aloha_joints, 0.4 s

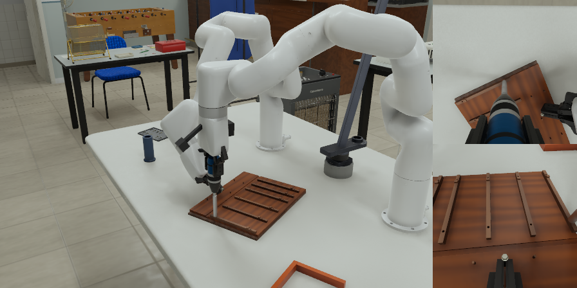R joints 22 27 -7 121 64 60 -143, 466 -64 48, -25 70 -67, 94 34 0, 2. L joints 24 16 6 103 0 60 29, 535 59 193, -1 -4 -100, 0 -100 4, 37. Camera 1018 978 688, -44 -81 -39, -88 48 -3
[0.417, 0.273, 0.099, 1.802, 0.007, 1.052, 0.506, 0.42, 0.385, 0.466, -0.122, 2.118, 1.120, 1.040, -2.490, 0.02]

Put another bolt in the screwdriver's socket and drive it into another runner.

[0.416, 0.273, 0.100, 1.810, 0.008, 1.043, 0.505, 0.31, 0.382, 0.490, -0.117, 2.112, 1.131, 1.031, -2.507, 0.00]
